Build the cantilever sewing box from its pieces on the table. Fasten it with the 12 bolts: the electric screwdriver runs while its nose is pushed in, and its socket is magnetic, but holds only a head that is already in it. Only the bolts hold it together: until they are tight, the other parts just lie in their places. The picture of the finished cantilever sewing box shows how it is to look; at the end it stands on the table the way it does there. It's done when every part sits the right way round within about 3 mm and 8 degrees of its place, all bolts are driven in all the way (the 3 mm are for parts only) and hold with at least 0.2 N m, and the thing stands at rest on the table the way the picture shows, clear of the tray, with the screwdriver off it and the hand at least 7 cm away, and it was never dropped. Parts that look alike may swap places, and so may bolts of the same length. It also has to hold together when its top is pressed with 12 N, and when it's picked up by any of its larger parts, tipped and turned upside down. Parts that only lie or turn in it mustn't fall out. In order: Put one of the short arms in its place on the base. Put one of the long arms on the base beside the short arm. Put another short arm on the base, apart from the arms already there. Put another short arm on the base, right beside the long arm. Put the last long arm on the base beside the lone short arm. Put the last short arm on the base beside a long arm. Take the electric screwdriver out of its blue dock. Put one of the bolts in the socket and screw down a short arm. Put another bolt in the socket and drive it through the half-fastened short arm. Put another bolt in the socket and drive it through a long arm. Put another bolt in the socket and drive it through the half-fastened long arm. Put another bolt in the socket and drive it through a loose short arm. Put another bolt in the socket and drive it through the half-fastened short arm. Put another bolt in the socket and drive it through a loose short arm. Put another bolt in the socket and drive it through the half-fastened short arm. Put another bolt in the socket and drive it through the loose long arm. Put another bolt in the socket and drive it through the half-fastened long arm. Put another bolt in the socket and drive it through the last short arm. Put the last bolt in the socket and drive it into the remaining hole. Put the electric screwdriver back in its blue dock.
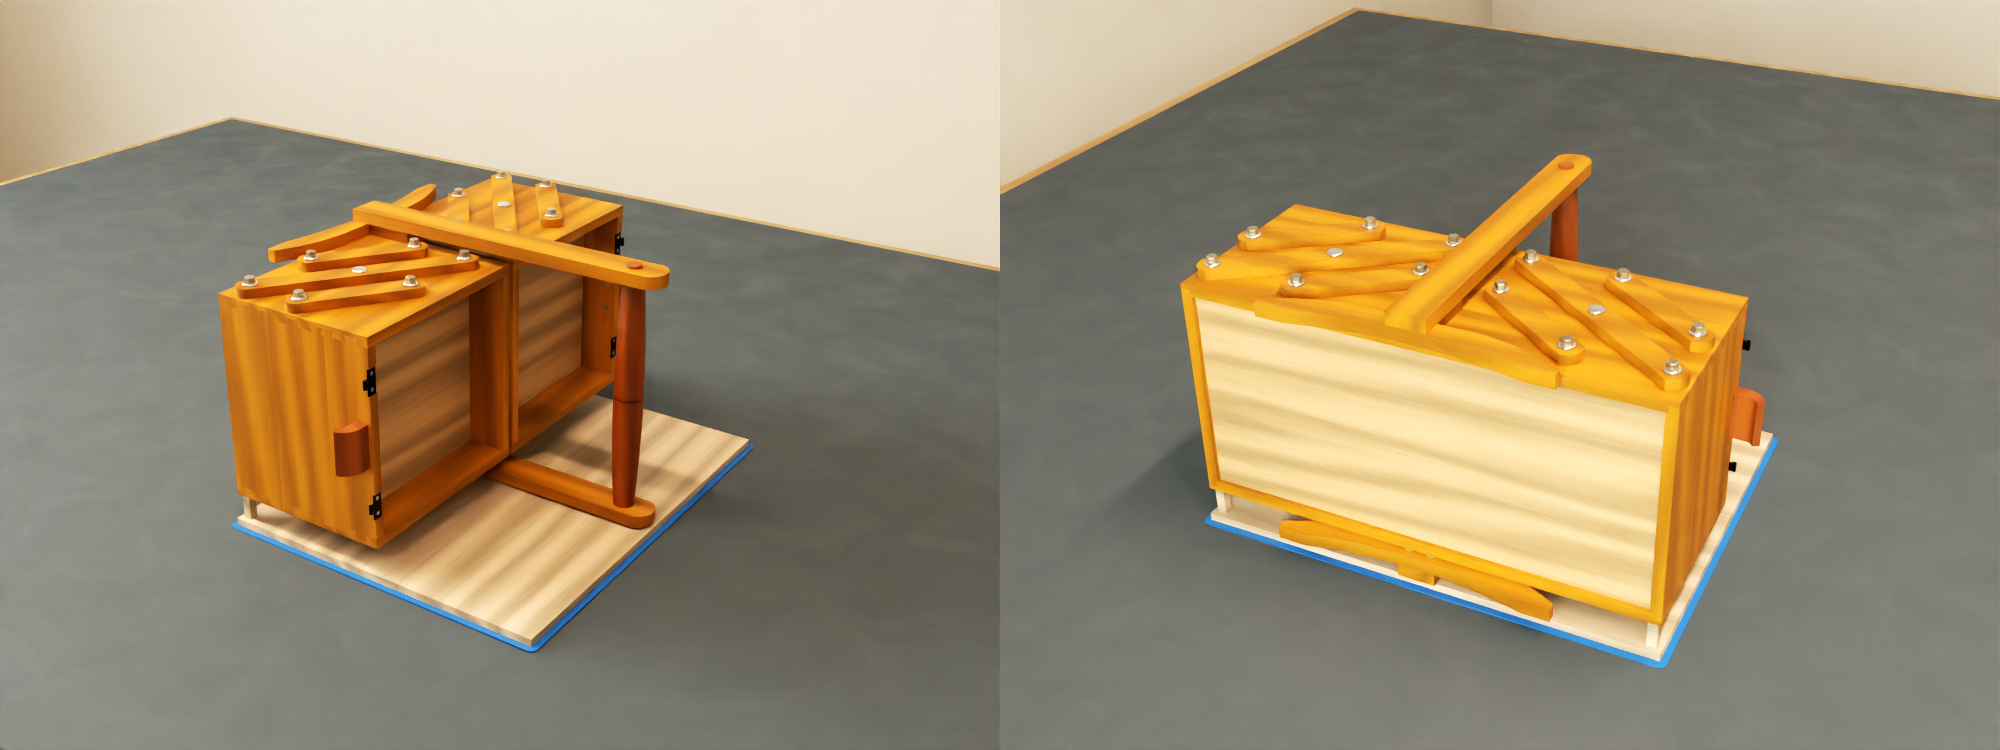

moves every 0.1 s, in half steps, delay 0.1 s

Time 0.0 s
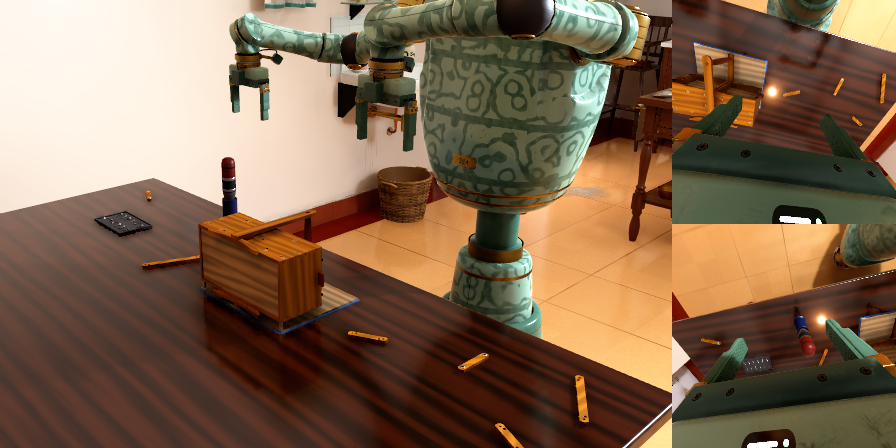C521 R441613754500600500571500429110e511573767 L523595615501600500571499429110e572527563

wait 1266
R500508500e501494507 L500508500
R500522500 L500524500e497510501
R502540501e502510510 L500540500
R500550500e502522510 L500550500
R500560500e500536509 L502560501
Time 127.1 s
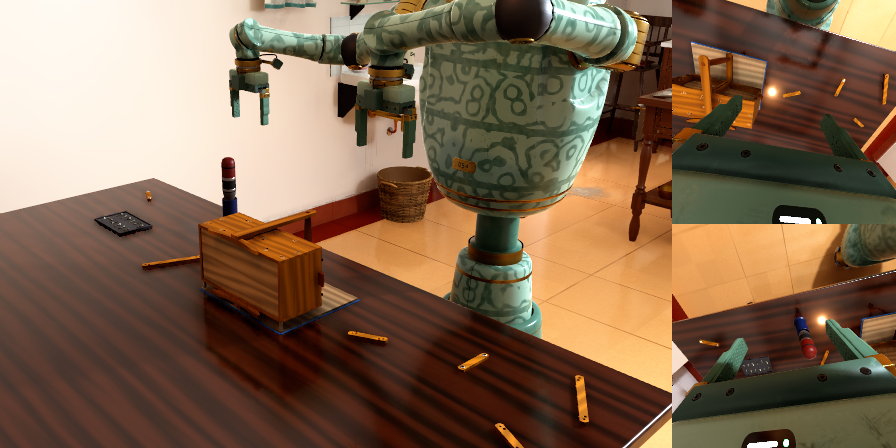C521 R441618754500600500571500429110e511574768 L522600614501600500571499429110e572529563

R501560498e500546504 L501562498e492542498
R503562499e500550504 L501564498
R502556501500500500500e500548504 L502556501
R500546500e499538506 L502544501
R500532500e498526508 L500530500e496520500
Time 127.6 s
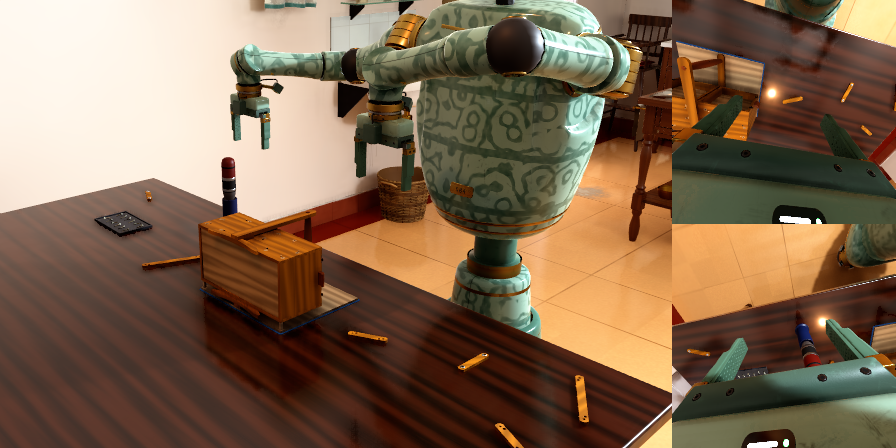C521 R441634754500600500571500429110e512584768 L522616614501600500571499429110e569542562

L502514501
R502502501 L502502501
hold
hold
hold
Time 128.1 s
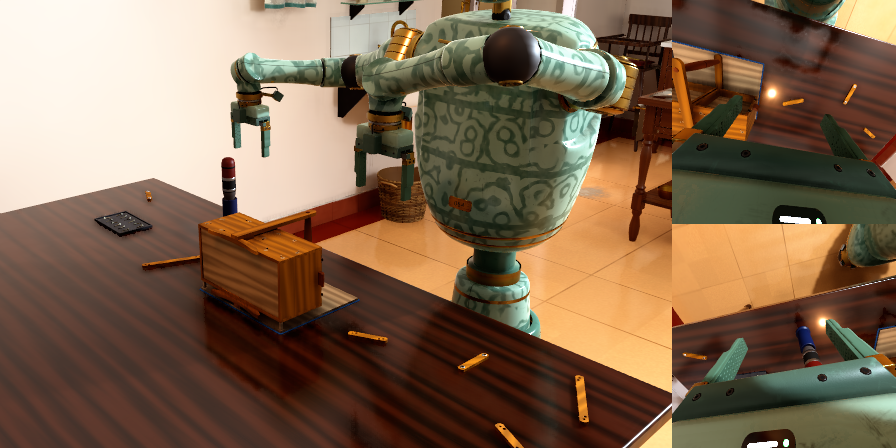C521 R441638754500600500571500429110e512587769 L523620615501600500571499429110e569545562

hold
hold
hold
R500500500
hold
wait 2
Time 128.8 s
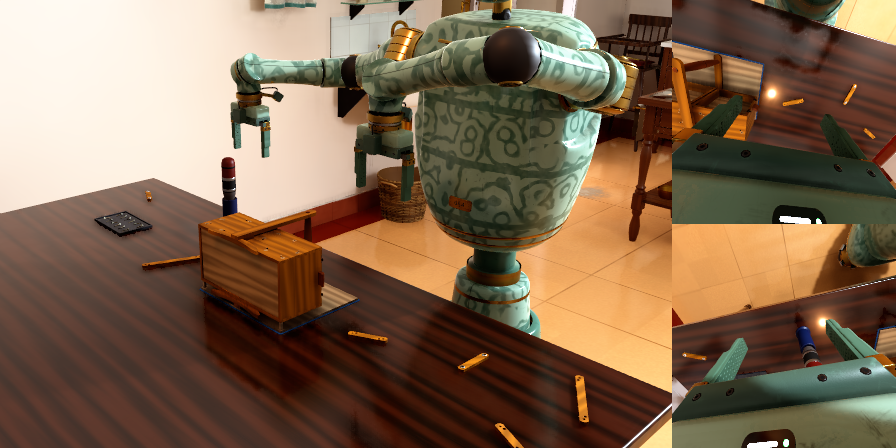C521 R441639754500600500571500429110e512587769 L523620614501600500571499429110e569545562

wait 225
L502500501500500500491
L501504498500496500500
L500508496500490500491
L501518489500480500500
L502528483500468500491
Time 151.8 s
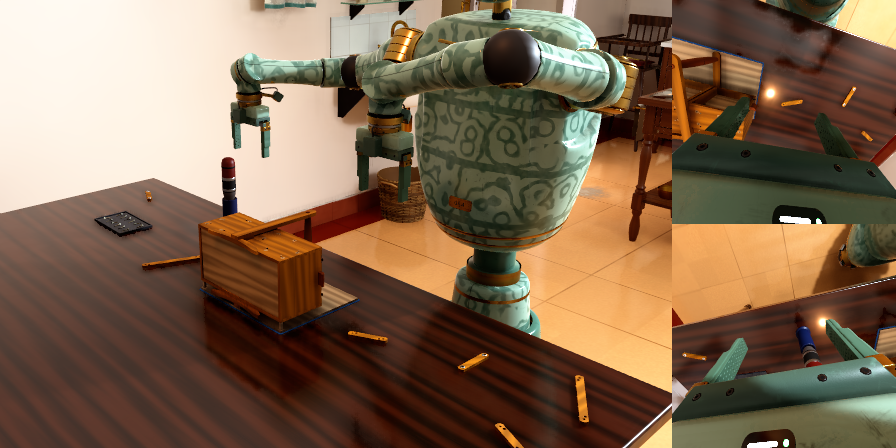C521 R441639754500600500571500429110e512587769 L522621614501600500574499433092e569546562

L501540476500458500500
L500546473500450500491
L501550471499444502500
L502552470499442502491
L502552470500442500500
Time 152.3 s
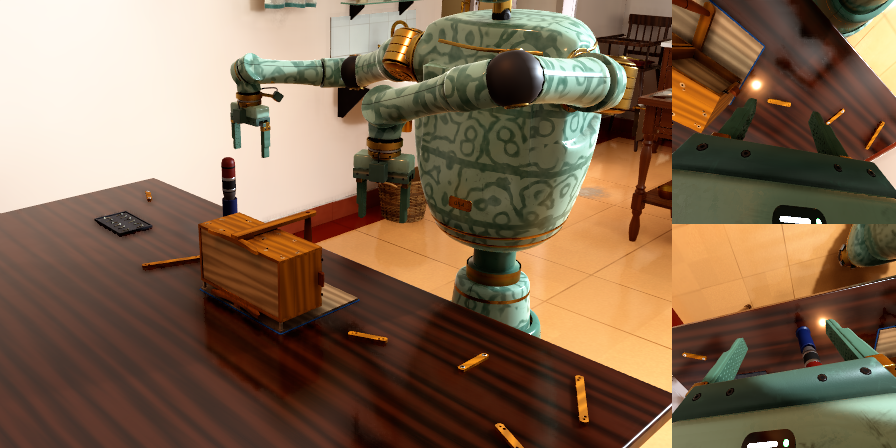C521 R441639754500600500571500429110e512587769 L522633607501600500595499470065e570553558

L499552470500442500491
L499552470500444500500
L501552471500444500491
L502550470499442502500
L502550470499442502492
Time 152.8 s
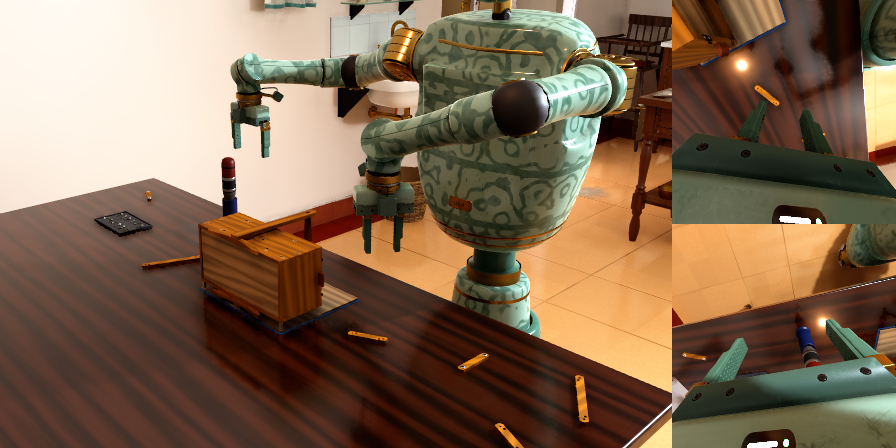C521 R441639754500600500571500429110e512587769 L521647599501600501598499521047e572564555

L502552470500444500500
L502552470500444500490
L502552470499442502500
L500552469499442502500
L500550469500444500500
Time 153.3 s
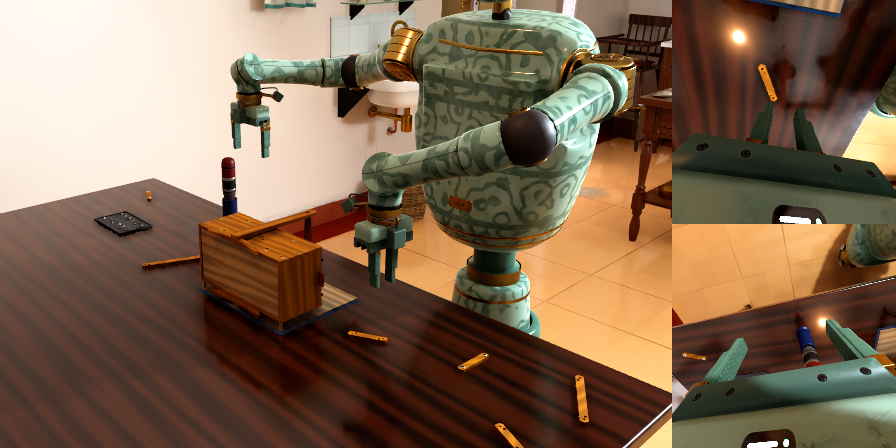C521 R441639754500600500571500429110e512587769 L522661591500600500574500568029e576575553

L501548471500446500500
L502548474500452500500
L502544479499460502503
L500536487499472502500
L500528491499482502497
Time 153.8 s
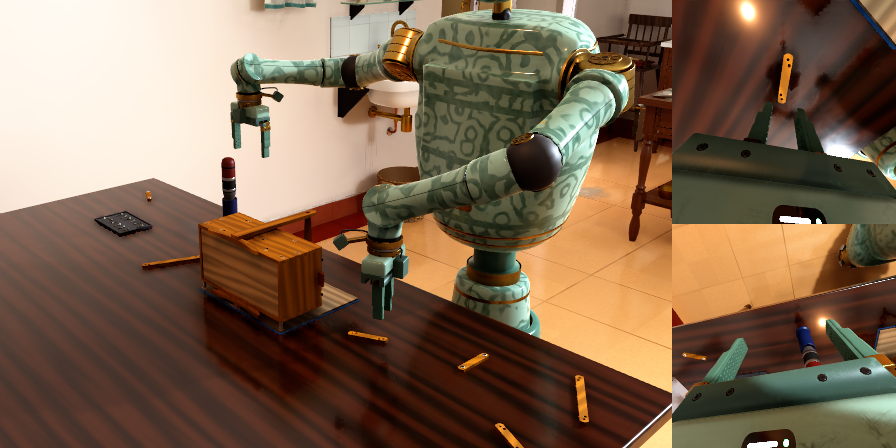C521 R441638754500600500571500429110e512587769 L522673584500600501538500592032e579586553

L500520496500492500500
L500510500
L499506502
hold
hold
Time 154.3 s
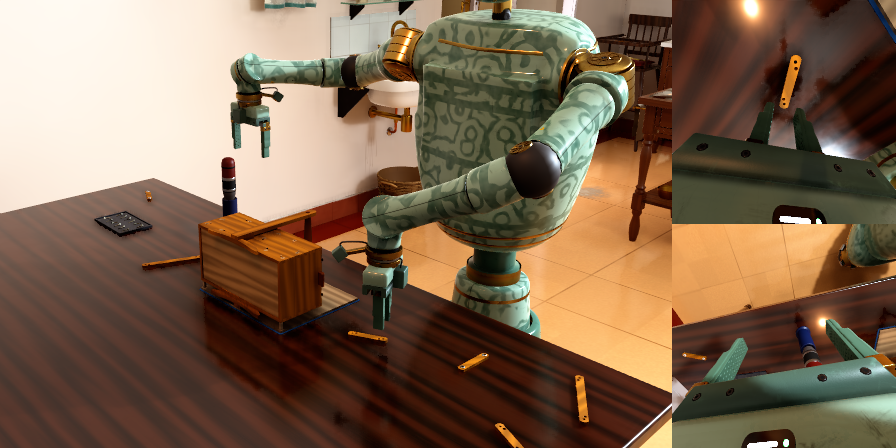C521 R441639754500600500571500429110e512587769 L521677583500600501533500594029e580589554

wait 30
L502502501
L502508501
L500514500
L499518502
L501522503
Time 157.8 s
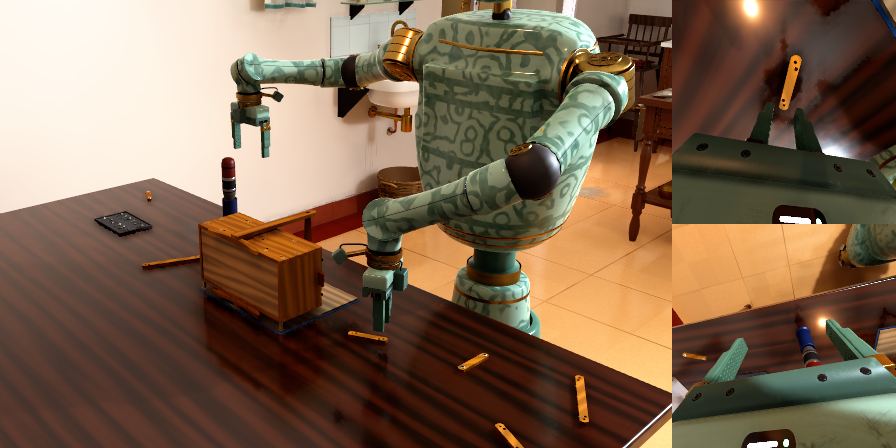C521 R441639754500600500571500429110e512587769 L521679583500600501533500594029e579591554

L502524501
L500520500
L500516500
L501516503
L500512500
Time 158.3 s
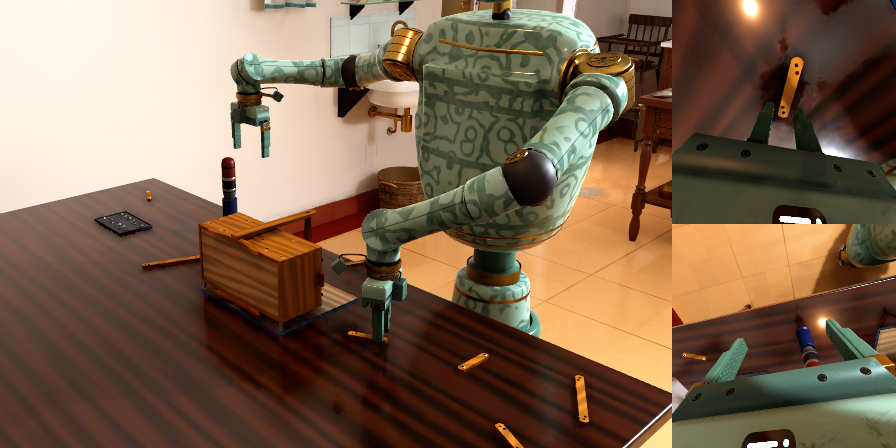C521 R441639754500600500571500429110e512587769 L521684583500600501533499594029e579594556

L500510500
L500506500
L500504500
L500502500
hold
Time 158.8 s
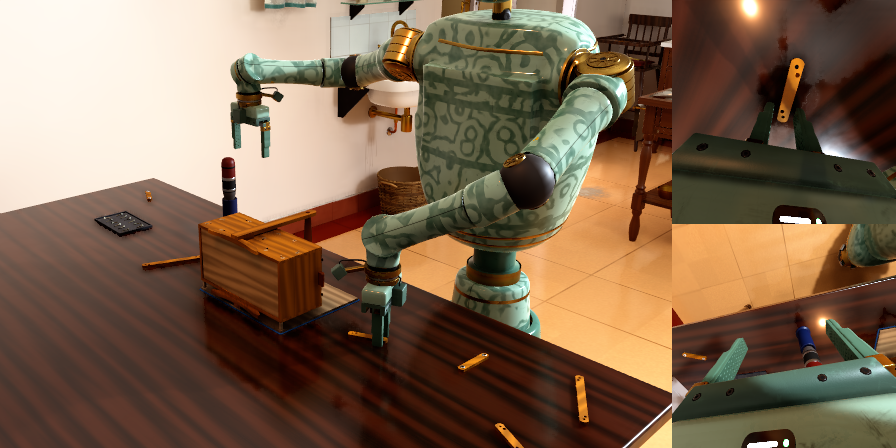C521 R441639754500600500571500429110e512587769 L521687583500600500534500594029e579596558

hold
L503500499500502500471
hold
hold
L500500500
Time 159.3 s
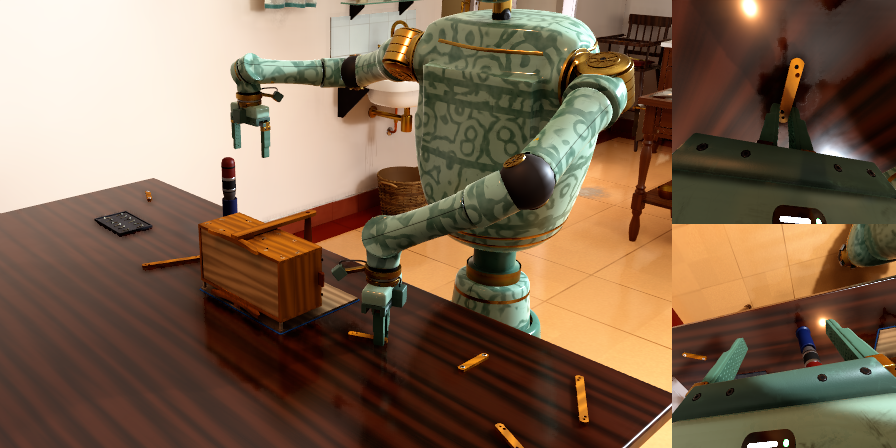C521 R441639754500600500571500429110e512587769 L521687583500600501534500594014e579596558

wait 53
R503498495498498499494 L500498500
R507496486496496500500e503508499 L500494500
R513494469492494498494 L500488500500498500500
R522492446487490496500e504510497 L500480500502496501500
R528488425481486493494 L498470499505492503500
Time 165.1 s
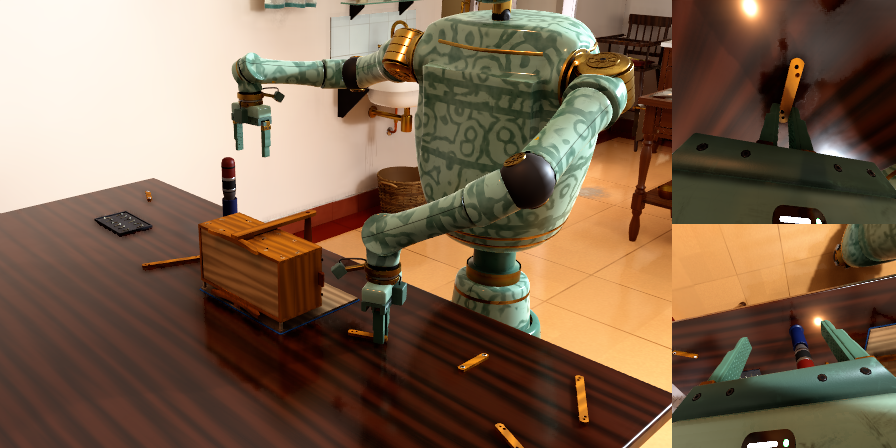C521 R442638749501600496573496432098e512588769 L521685583500600501533500594014e579595557

R533486409477482493500e499508497 L496462498512484503500
R538484400473478491494 L496458500518472504500
R540484397471478490500 L494452499524462505500
R540482395470478492494 L492446498529456505500
R541482398470478494500 L490446497533454505500
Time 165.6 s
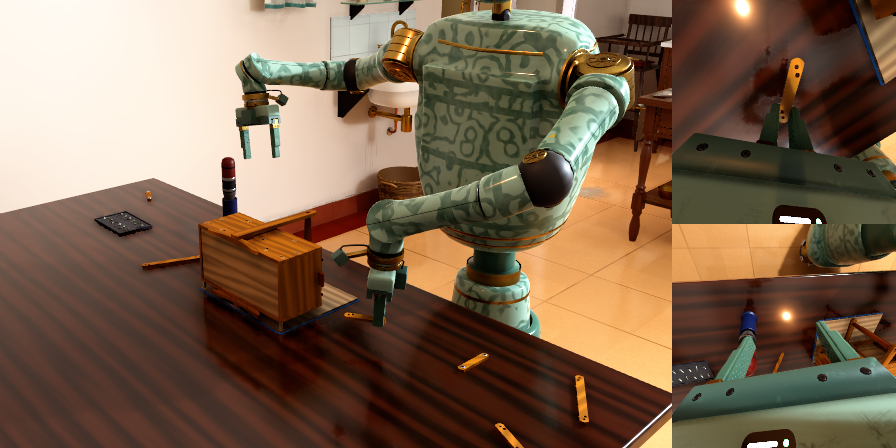C521 R451634725511596476583478448080e512590768 L520675583494599514511486598014e584592552

R540480397469480496494 L489446499537452502500
R540482397469480496500e491520487 L489444499536454500500
R540482397469480496494 L490444497538456496500
R540482397468480498500 L490444497538456494500
R539480394467482499494 L490444497540456491500
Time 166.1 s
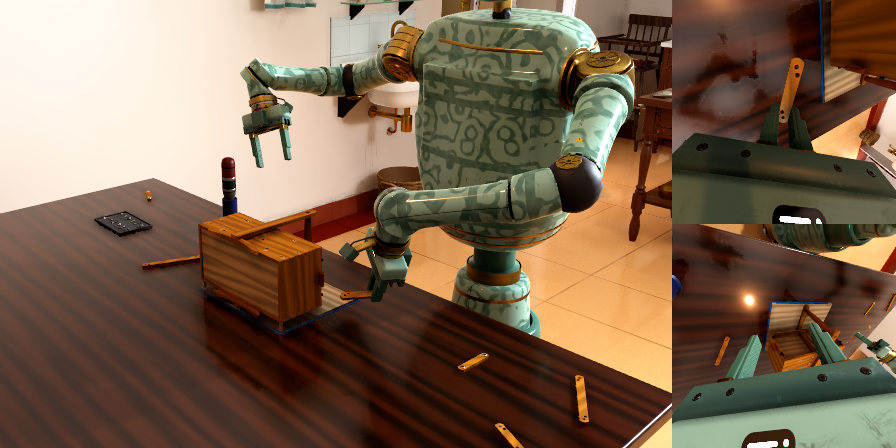C521 R461630698520586454589464472068e510593765 L517660582483590540471456585014e595593546

R538478396469482500500 L490442497541458489500
R539478399469482500494e484534474 L490442497542460487500
R540480400466484501500 L490442497542462487500
R539480399465486503494 L490442497544464484500
R539478399465486503500 L490440497545466482500e513516502
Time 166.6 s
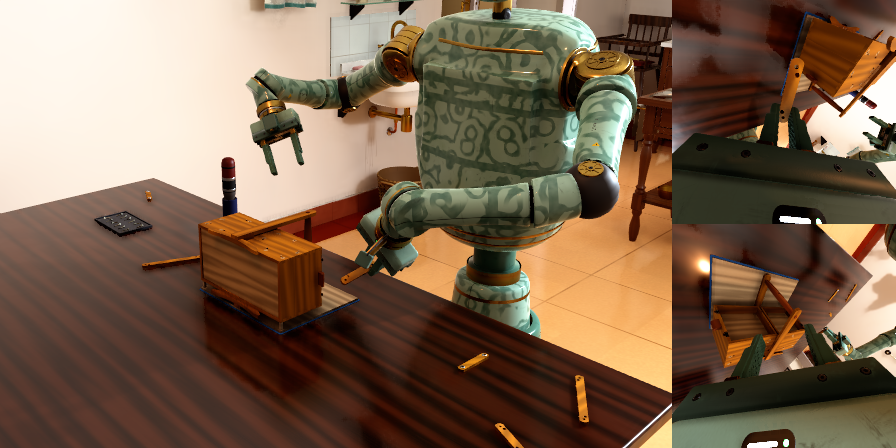C521 R472625672529571436592460497050e505600759 L515646581473573562439437548014e601595545

R537476398465486503495 L490442497545468480500
R537478398465486503500 L491442496546470478500
R538478396464488505494 L490440493547472476500
R538478396463490507500e499568430 L492440494547474476500
R538476396463490507494 L491438496548478475500
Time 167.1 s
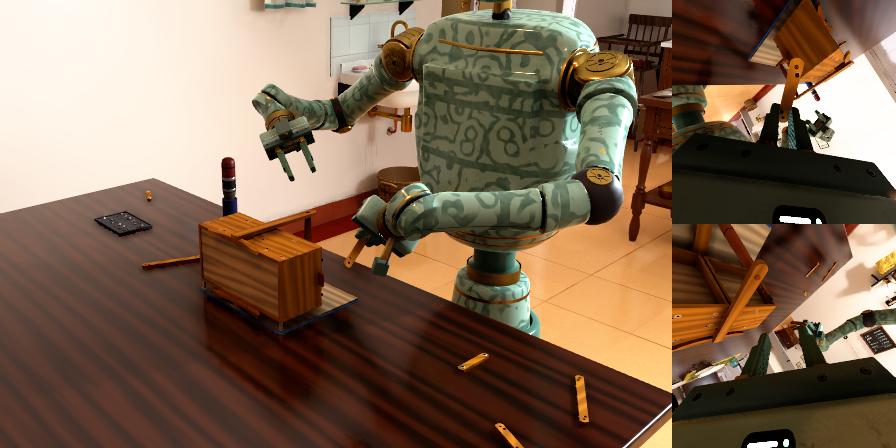C521 R482620643536548420592467522039e501616744 L512629580464547581418443497014e603598545

R536476400465492507500 L491440496549480473500
R538478400465494507495e520566410 L491438496550484471500
R539478403465494507500 L492440494547486472500
R537478402465494507500 L492438494547490472500
R537476402464496509500e540552400 L492440494547492472500
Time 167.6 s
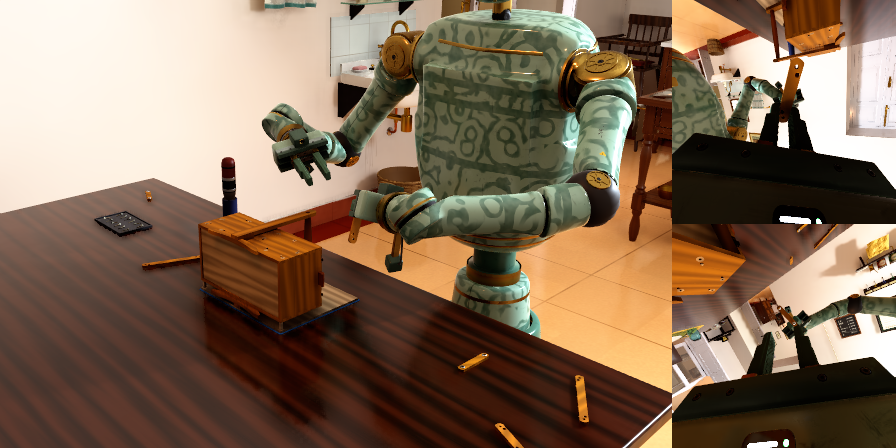C521 R491615620540527413591480536028e503629726 L511615579461523589410471468014e602599546

R536476404465498507500 L490446497544494475500
R537478407468498506500 L492458503535496479500
R533482416472498506500 L491470509525498486500
R527486426477500506500 L490482515515498492500
R520490445485500504500e533510443 L492492516
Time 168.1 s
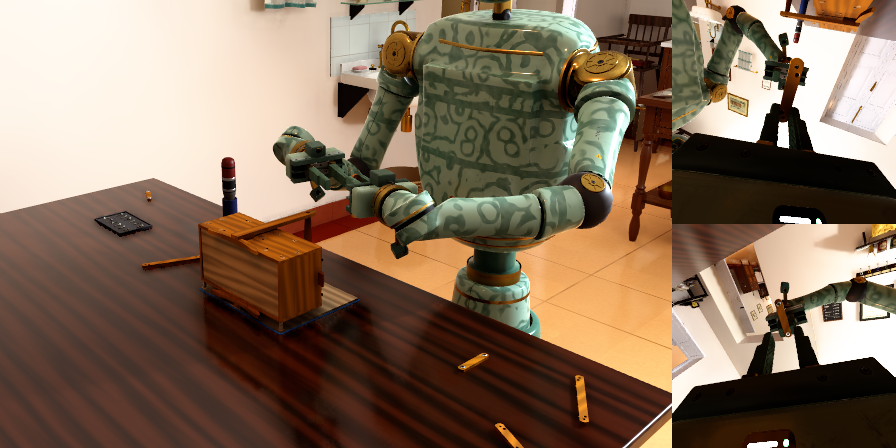C521 R500610596542505409591497542028e513638702 L508604579459502591409500459014e600600547

R516494463490502502500 L496498513
R511498477
R507500486 L500500504
R504498493500500500500
hold
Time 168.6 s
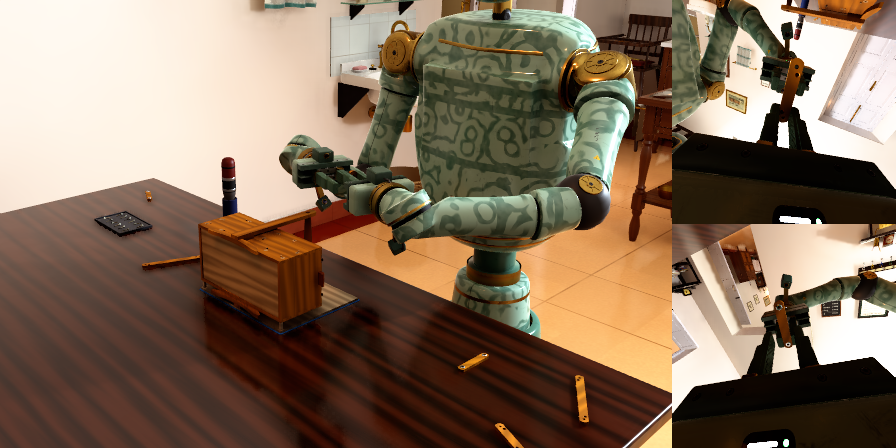C521 R503609588542499409591501542028e518640692 L507603582459501591409501459014e599601548

hold
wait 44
R501500498
R502500496
R505500494
R508500488
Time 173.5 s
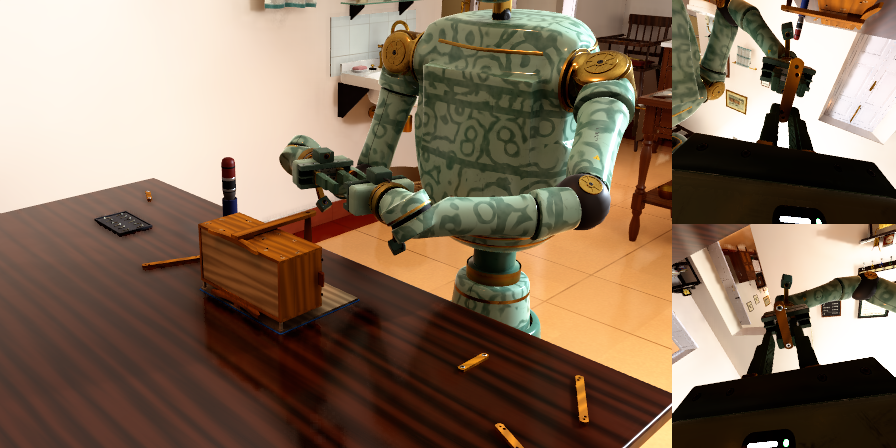C521 R503609588542499409591501542028e518640691 L507603582459501591409501459014e599601548

R507500486
R508500484
R508500484501502498500
R507500486
R505500489
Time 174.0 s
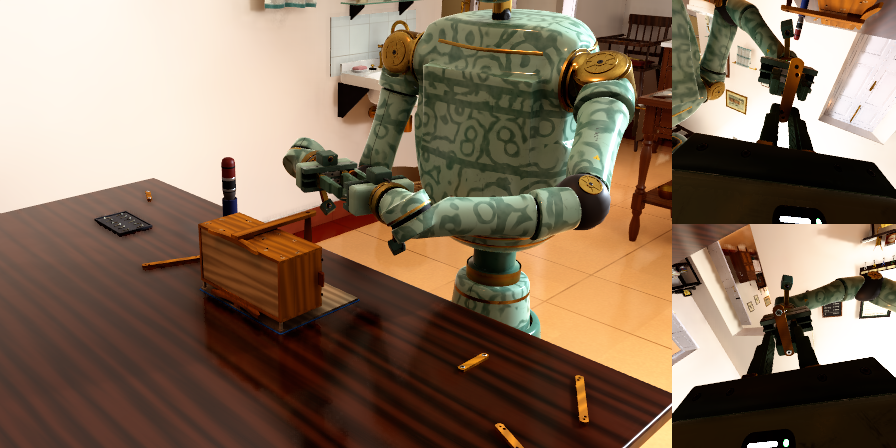C521 R505609584541500409591500541028e519640688 L507603582459501591409501459014e599601548

R504500491
R503498495
R504498497
hold
hold
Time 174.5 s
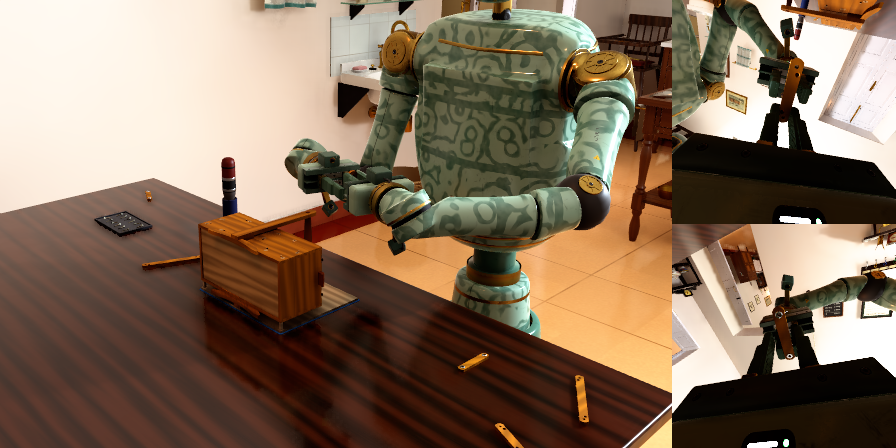C521 R506609582541500409591500541028e519639687 L507603582459501591409501459014e599601548

R500500500500500500472
hold
hold
hold
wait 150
L502498501500500500515
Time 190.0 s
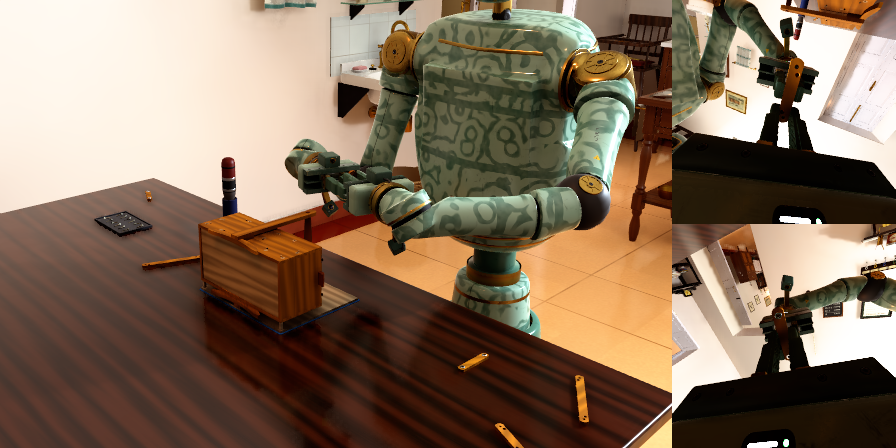C521 R506609582541500409591500541013e520639687 L507603582459501591409501459014e599601548

L502498501500500500514
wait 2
L500500500
R500498504 L502500496
R497498510 L504500493
R495500515 L509500487
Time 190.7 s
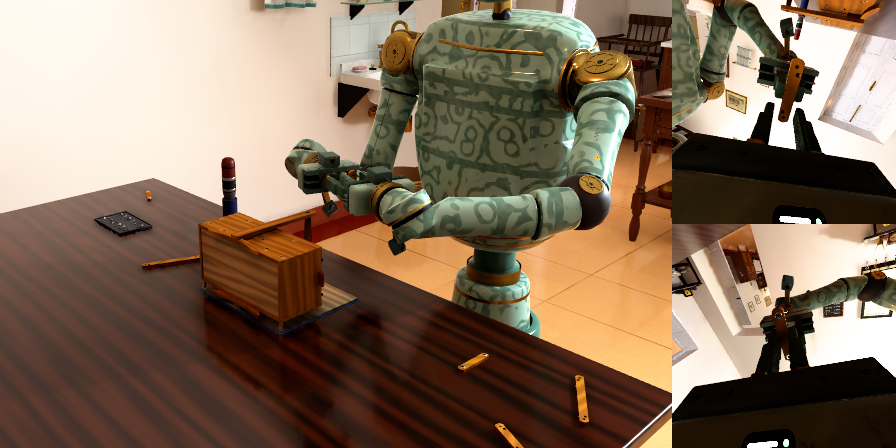C521 R506609582541500409591500541013e519639687 L507603581459501591409501459028e600601548

R490502520502500501500 L513502482498500499500
R486506524510500503500 L525510477494500499500
R482512527520500505500 L537522474485502499500
R479520525530500508500e451484523 L553536473476502499500
R475528523541500511500 L567546473469502500500
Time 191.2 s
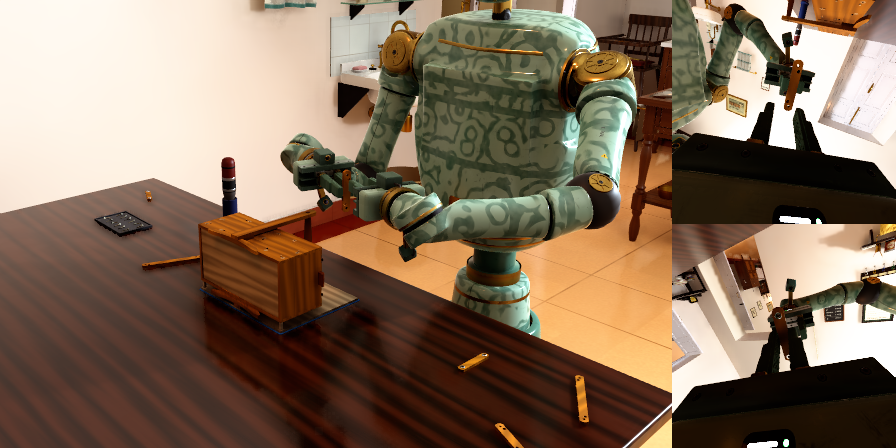C521 R503611587541507409591499541013e515639692 L512606576459506591409499459028e604599546

R473534523549502513500 L578558474463504498500
R470538525555502516500 L584564474459506498500
R466538528555504516500e418450504 L585566473457506497500
R465538530556504517500 L588566470457506497500
R466536528556506517500 L590566471457508497500
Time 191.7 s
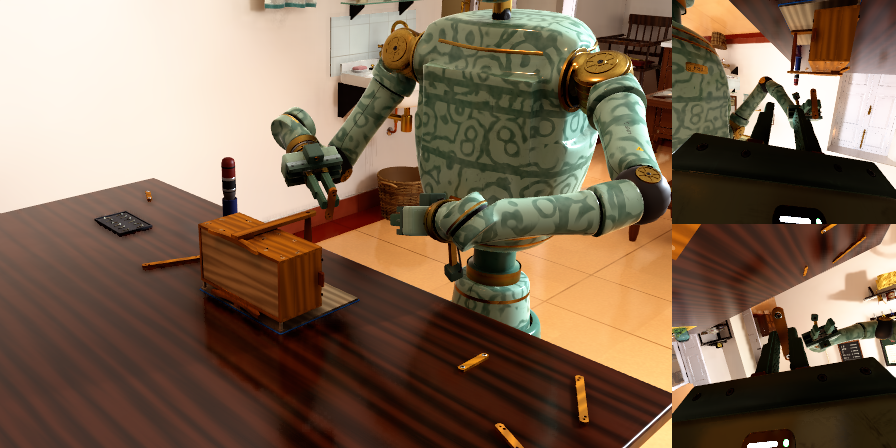C521 R495619593536549420593493537013e496629696 L532620569462536585408487464028e622595541

R465534530556506517500 L590566471455510496500
R464534532556508518500e443438474 L588564470456512494500
R464532532556508518500 L587562469458512495500
R466530532555508520500 L587562469458512495500
R465530534555508520500 L589564468459512493500
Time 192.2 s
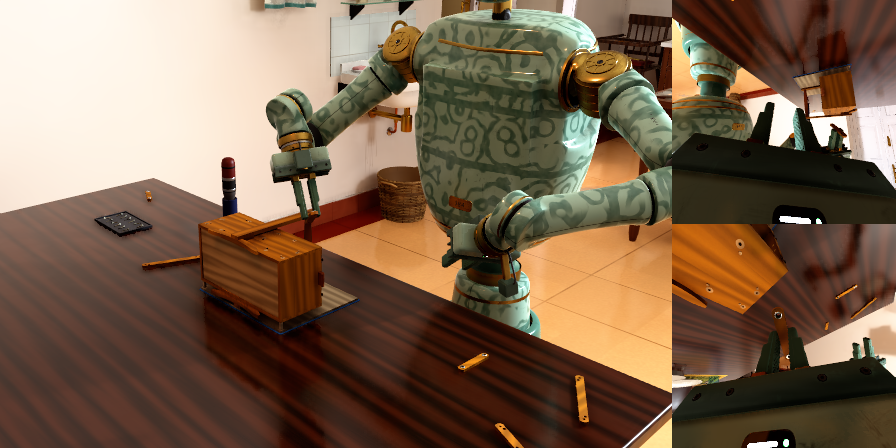C521 R486628601521586453596491526013e479613691 L555637560470567568405479478028e640588540

R466528532551508518500 L592562467460514491500
R470526530545508518500 L591560469460514491500
R475526523537506516500 L589560468458514490500
R483524516525504512500 L587560467461514490500
R491522509514502507500e505502485 L589560468461516488500
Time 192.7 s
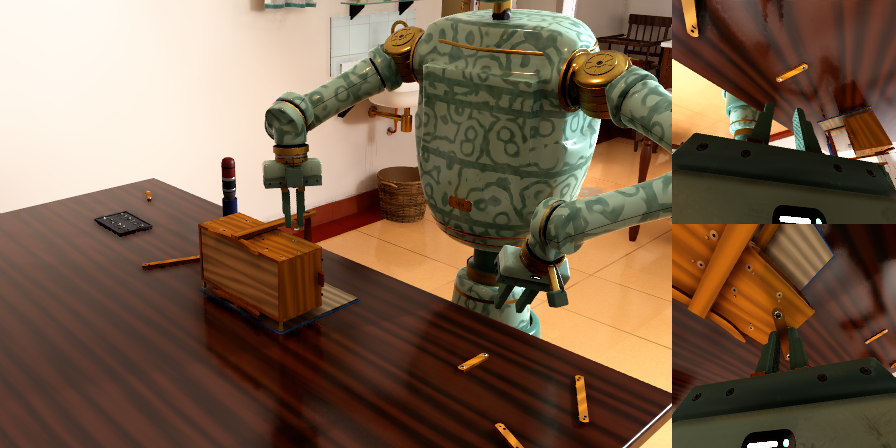C521 R478636608503600492599498517013e472600682 L578654552481589542402480497028e655582543

R497518505507502504500 L589560468461516488500
R501514503 L587556469462516486500
R502508501 L581552471464514487500
L570550474470512489500
L553544479478510491500
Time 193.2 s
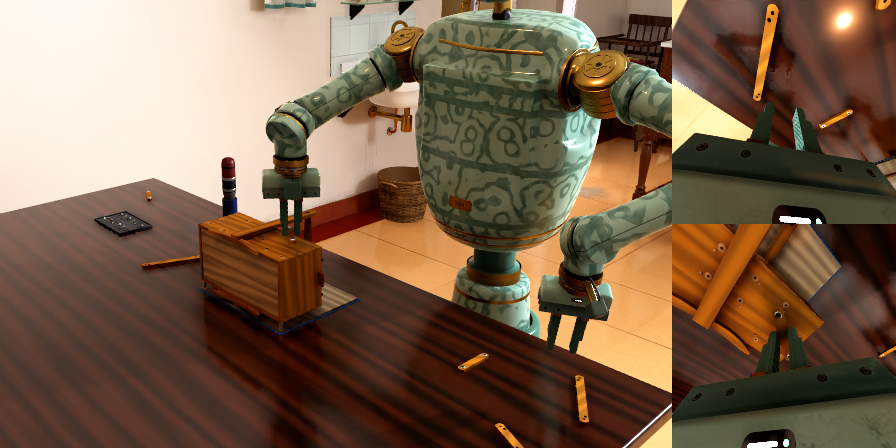C521 R477640609499600500599501515013e474601680 L602670542496600509402495517028e666579548

L533534487486506493500
L517524493
L508514497496502498500
L503508499
hold
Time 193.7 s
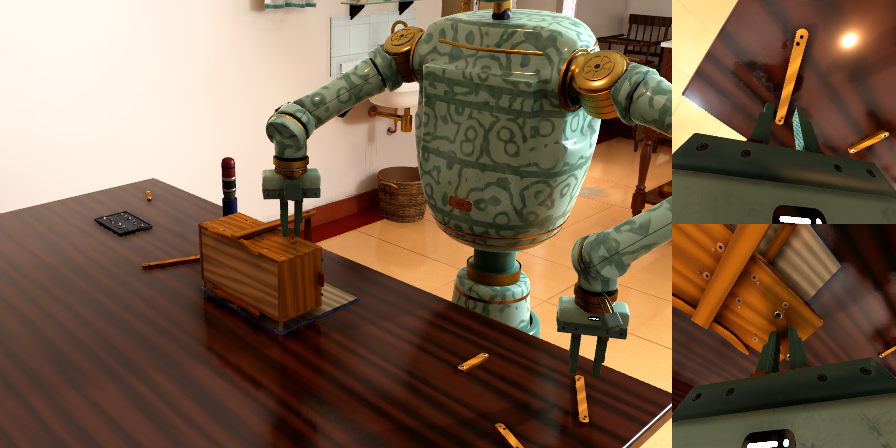C521 R477640609500600499599501515013e474601680 L609677540500600500402500522028e666580548

L499500502
hold
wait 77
R502502501 L502502501
R504506502 L501506503
R505508503 L499514502
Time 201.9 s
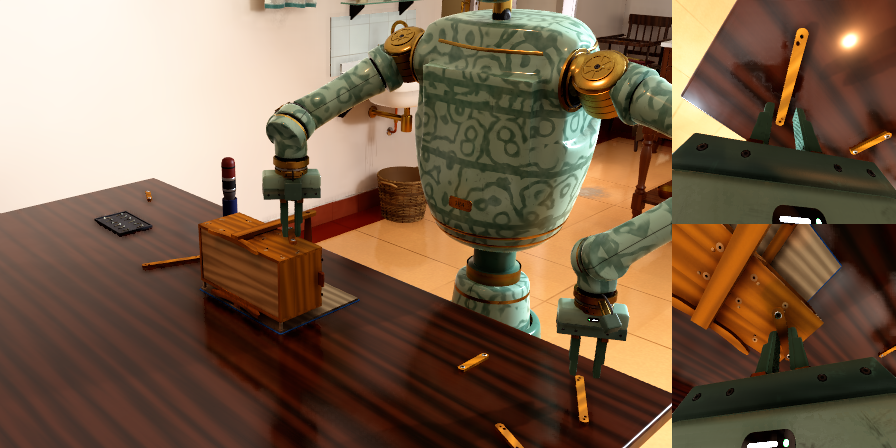C521 R477641609500600499599500515013e474601680 L609678540500600499402500522028e666580548

R507510504 L499518502
R507512504501500498500 L499522502
R507514504 L499522502
R505512503 L499520502
R504510502 L500518500
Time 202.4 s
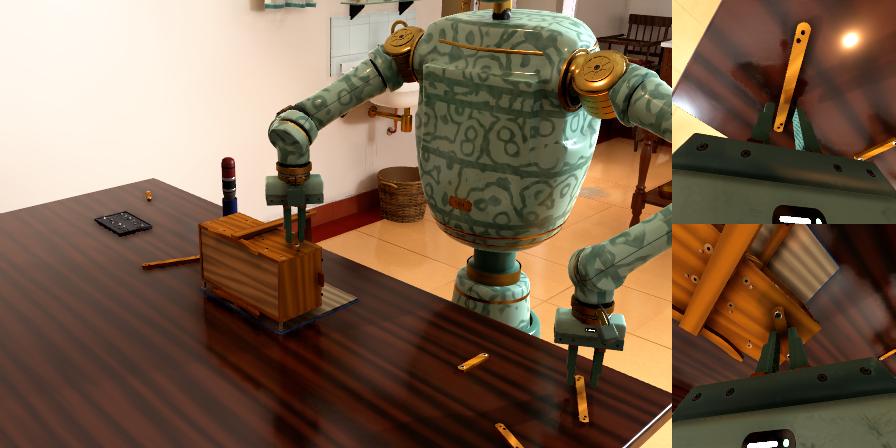C521 R479644610500600500599500515013e474603681 L608683540500600500402500522028e664583548

R502506501 L500514500
R502506501 L500512500
R502506501498502499500 L502510501
L502508501
R499504502 L500504500
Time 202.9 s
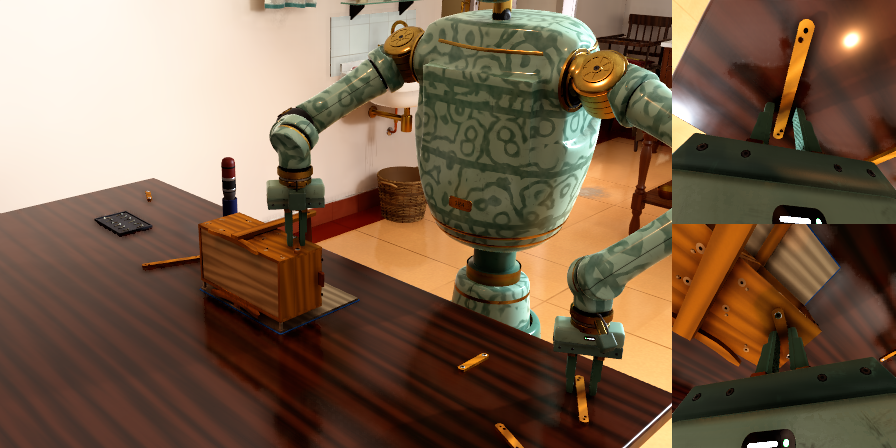C521 R479646610501600499599499515013e475605681 L608686540500600500402500522028e663586548

R500506500 L500502500
R500506500
R500506500
hold
R500508500 L500500500500500500472
hold
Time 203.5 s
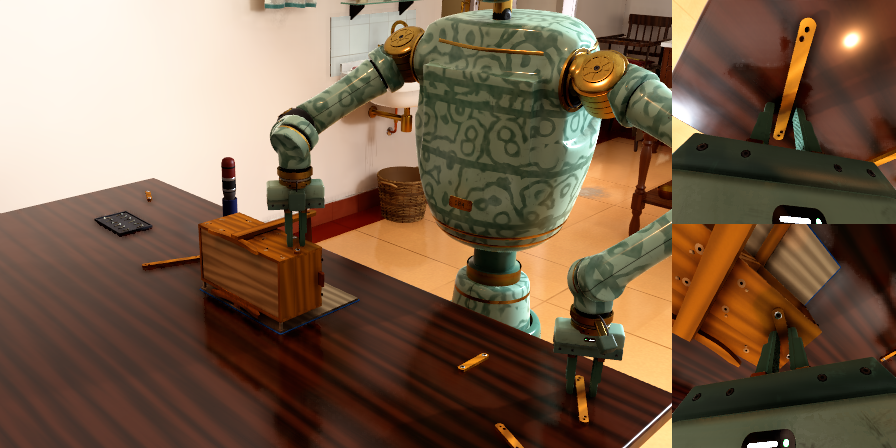C521 R479646610501600499599499515013e475605682 L608687540500600499402500522027e663586548

hold
hold
hold
hold
hold
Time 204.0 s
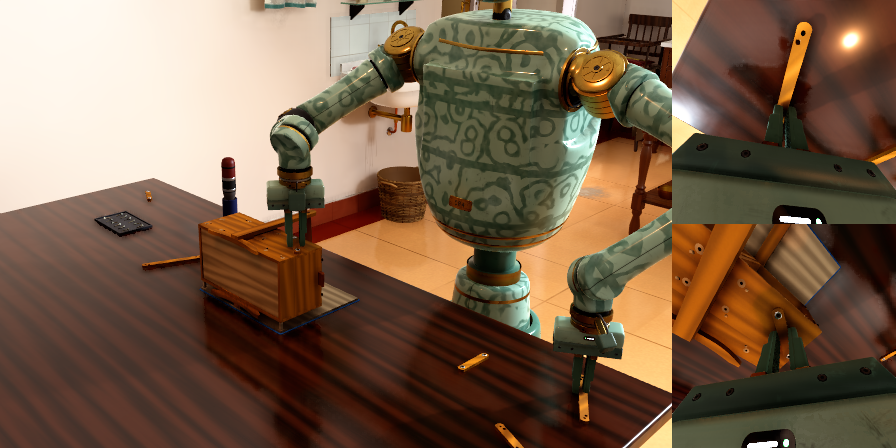C521 R479646610501600499599499515013e475605682 L608686540500600499403500522006e663586548

hold
hold
hold
hold
hold
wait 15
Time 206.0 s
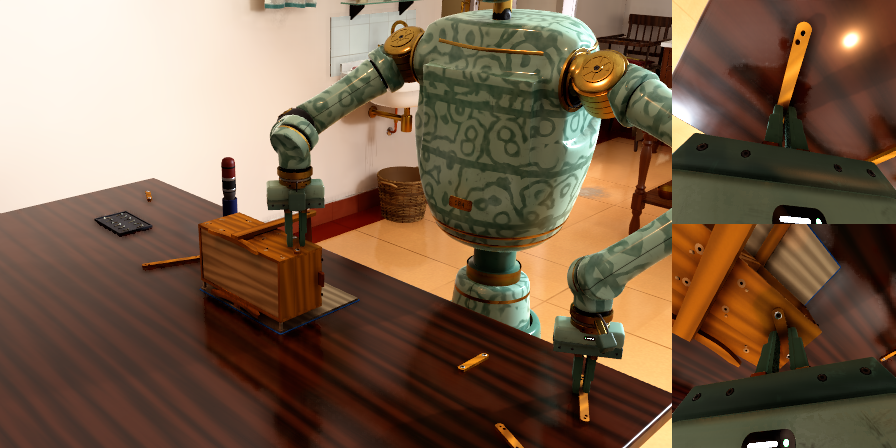C521 R479646610501600499599499515013e475605682 L608686540500600499402500522006e663586548

hold
hold
hold
hold
hold
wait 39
